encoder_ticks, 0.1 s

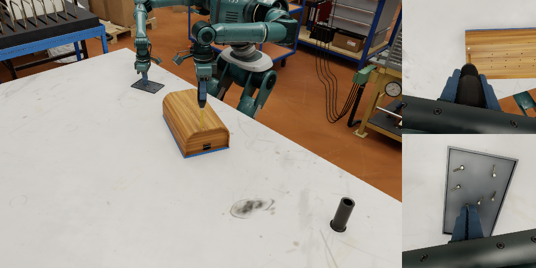R joints 74 54 -102 106 -106 70 -77, 411 -247 775, 0 0 -100, 74 68 0, 2. L joints 103 46 -97 68 -83 96 -14, 558 341 1024, 0 0 -100, -60 -80 0, 31. Torso joints 376. Base. Camera 1225 1058 1586, -54 -59 -60, -74 67 1
2895,2662,889,3254,836,2839,1174,2,3219,2569,947,2827,1109,3136,1889,31,376,0,0,2048

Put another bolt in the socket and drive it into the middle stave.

2895,2662,889,3254,837,2840,1174,0,3215,2570,947,2828,1110,3132,1887,0,375,0,0,2048
